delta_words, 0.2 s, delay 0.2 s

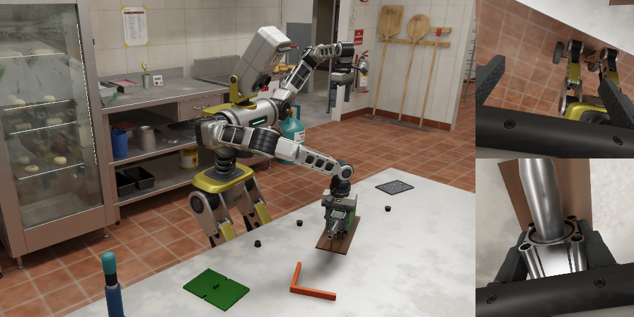R 342 735 1281, 0 100 0, -92 0 39, 53. L 418 389 1680, 0 100 0, -64 0 -77, 110. Base. Camera 798, 0 35 94, 100 1 0

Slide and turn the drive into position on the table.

R up 1 away 2 ccw 5 open 21 L right 0 B500500500
